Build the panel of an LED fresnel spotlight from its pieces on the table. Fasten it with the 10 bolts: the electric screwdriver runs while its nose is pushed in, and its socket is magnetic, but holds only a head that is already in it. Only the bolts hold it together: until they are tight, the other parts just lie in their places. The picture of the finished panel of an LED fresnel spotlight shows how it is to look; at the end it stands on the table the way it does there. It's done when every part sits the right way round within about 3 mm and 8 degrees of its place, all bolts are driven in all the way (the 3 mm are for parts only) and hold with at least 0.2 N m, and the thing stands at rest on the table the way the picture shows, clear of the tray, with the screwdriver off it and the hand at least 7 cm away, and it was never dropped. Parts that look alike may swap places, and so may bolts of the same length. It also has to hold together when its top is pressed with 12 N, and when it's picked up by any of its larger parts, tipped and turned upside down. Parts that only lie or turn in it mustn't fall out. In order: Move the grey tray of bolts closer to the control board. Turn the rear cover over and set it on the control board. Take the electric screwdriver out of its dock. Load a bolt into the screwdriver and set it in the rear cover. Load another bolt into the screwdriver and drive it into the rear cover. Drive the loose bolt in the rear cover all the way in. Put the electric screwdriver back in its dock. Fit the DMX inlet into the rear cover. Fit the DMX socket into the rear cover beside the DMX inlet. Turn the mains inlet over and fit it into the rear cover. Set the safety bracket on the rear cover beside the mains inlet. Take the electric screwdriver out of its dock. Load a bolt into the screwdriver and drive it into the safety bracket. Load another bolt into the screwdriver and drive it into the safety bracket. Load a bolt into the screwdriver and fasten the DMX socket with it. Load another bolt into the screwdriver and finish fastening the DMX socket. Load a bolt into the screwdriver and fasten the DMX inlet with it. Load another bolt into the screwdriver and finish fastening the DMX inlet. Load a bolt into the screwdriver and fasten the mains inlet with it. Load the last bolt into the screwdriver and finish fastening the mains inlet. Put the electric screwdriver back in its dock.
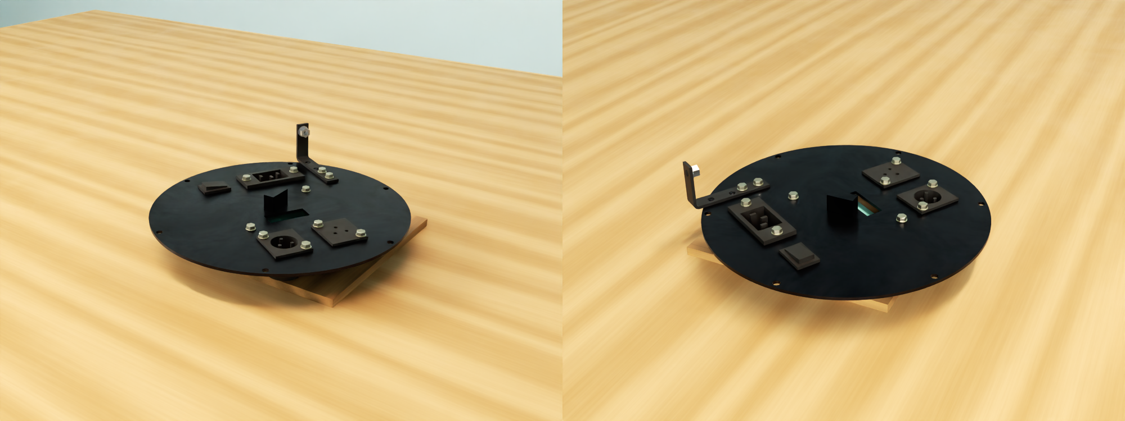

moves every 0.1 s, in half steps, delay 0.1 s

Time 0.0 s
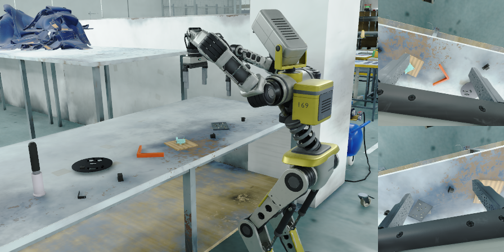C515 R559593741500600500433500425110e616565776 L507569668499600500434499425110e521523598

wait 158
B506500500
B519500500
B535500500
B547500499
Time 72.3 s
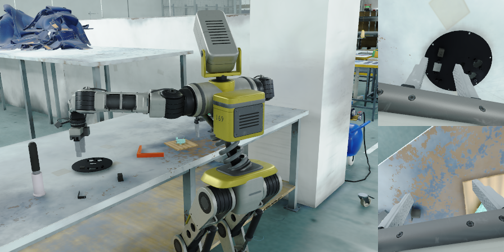C515 R521645733500600500415500447110e592581724 L378639652500600500503500600034e408566589

L500522500
L500532500
L500540500
L500542500
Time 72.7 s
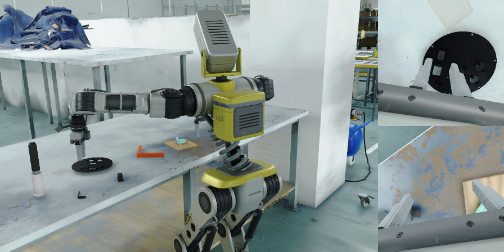C515 R521645733500600500415500447110e592581724 L378644652500600500503500600033e408568590

L500540500
L498536500
L498530500
L500522500
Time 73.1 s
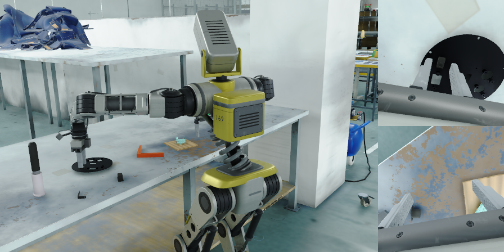C515 R521645733500600500415500447110e592581724 L378653652500600500503500600033e408571592

L500512500
L500506500
hold
hold
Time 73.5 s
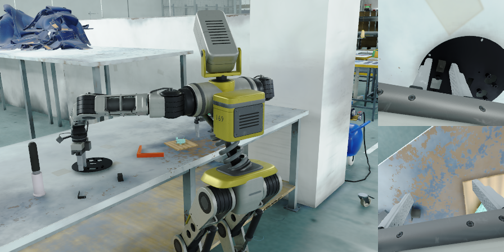C515 R521645733500600500415500447110e592581724 L378655652500600500503500600033e408572593

L500500500500500500467
hold
hold
hold
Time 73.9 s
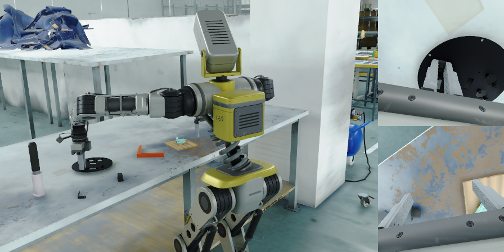C515 R521645733500600500415500447110e592581724 L378655652500600500503500600012e408572593

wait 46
R500500500500500500460
R494498499498506504460 L500494500
R484496496493512509460 L502486500
R469492492486522518461 L506474503502498498500
R453488490479532528500 L513466508505496495500
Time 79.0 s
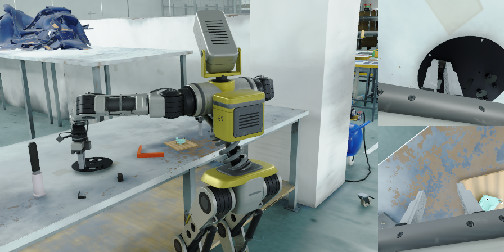C515 R519645732497600498413496451056e592582724 L378654652500600500503500600012e408571592

R439482489470542533500 L526460517508490487500
R429478488462550536500 L541460527511484479500e501486494
R423474487456550535500 L558468537516476470500
R423472485450548534500 L571472547519470462500
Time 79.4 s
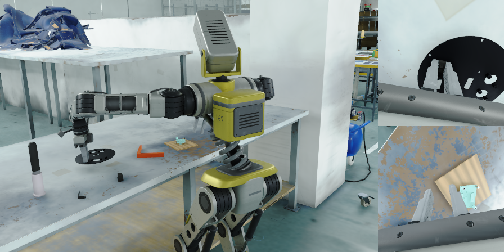C515 R505640730467592479407464489030e592586723 L385645656511599507493494600012e408569590

R425472487446546532500 L578478552515470456500
R427470491442544529500 L584476554514470453500
R427470491438540527500 L586476555514470451500
R425468489435534524500 L584476554512472449500
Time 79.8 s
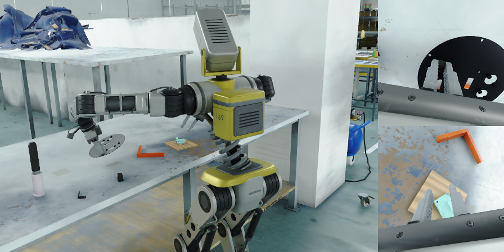C515 R488634727438568461422451538030e588594722 L403640668539589524467489594012e408571591

R427466487431530524500 L580474554508474449500
R429466490429526522500 L578474556506474448500
R432466492431518520500 L578472556506476446500e500518520
R435466490433512518500e443544485 L576470555504480446500
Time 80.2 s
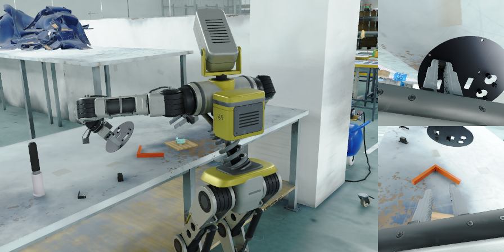C515 R474628725421536451439466572030e581602719 L418636678560570537448499586012e408575593

R441474489444508513500 L574468555502482446500
R445482485456506511500 L576470551501484444500
R456490483473502507500 L577472549499486443500
R464496482487500505500 L576472551499490443500
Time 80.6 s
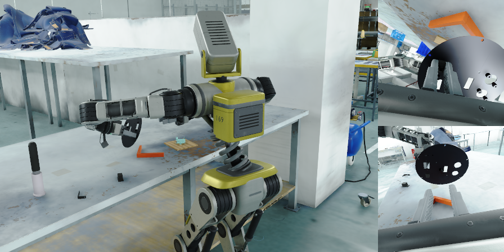C515 R459622722415503447447496585030e567611715 L437629691579536549441525577012e409582600

R476498485 L569472546498494449500
R485500488 L556476537499496456500
L541480527500496466500
R498500498 L528486517501498478500
